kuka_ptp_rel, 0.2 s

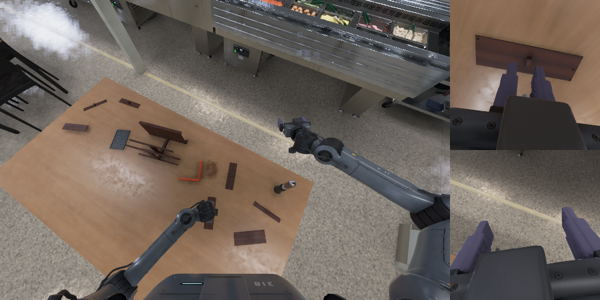R joints 51 60 -77 105 -10 -51 82, 621 -316 324, 82 -10 -56, -1 -99 17, 94. L joints -15 18 -39 105 -28 -81 -25, 214 80 61, 0 0 -100, -100 8 0, 22. Torso joints 594. Base. Head 0 68. Camera 217 0 942, 38 0 -93, 0 -100 0

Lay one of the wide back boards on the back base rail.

SET_base({forward 1.1, left 2.1, turn_left -1.24})
